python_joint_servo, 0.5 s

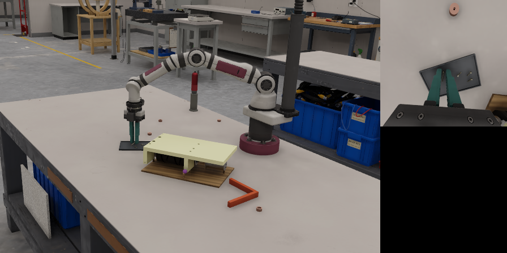R joints 35 66 57 -18 67 -88, 441 -309 17, 0 0 -100, -57 82 0, 11. Camera 1306 1280 699, -56 -77 -32, -81 58 4
arm.servo_j([0.615, 1.146, 0.996, -0.314, 1.167, -1.540])
arm.gripper.move(0.011)

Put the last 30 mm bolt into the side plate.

arm.servo_j([0.615, 1.145, 0.999, -0.313, 1.163, -1.539])
arm.gripper.move(0.000)
